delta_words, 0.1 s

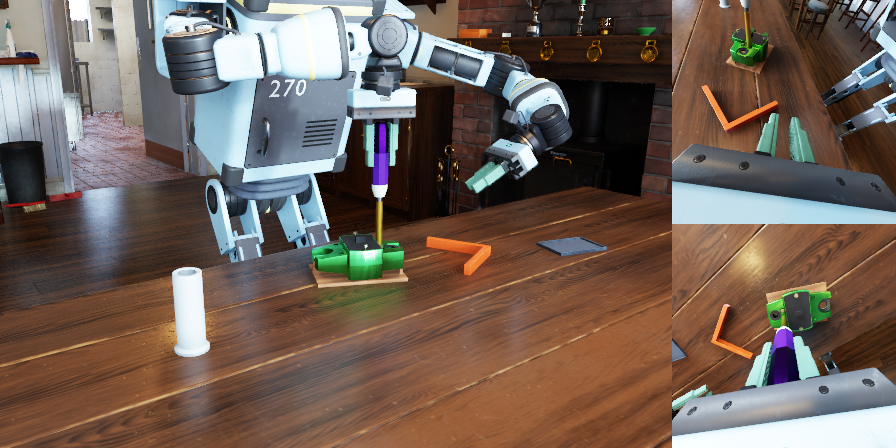R 78 194 1095, 0 100 1, -97 0 -22, 28. L 292 284 1287, -79 57 -23, -28 0 96, 16. Base. Camera 405, 0 28 96, 100 0 0

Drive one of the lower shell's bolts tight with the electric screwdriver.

R down 9 tipaway 0 close 28 L near 1 tipaway 0 B500500500
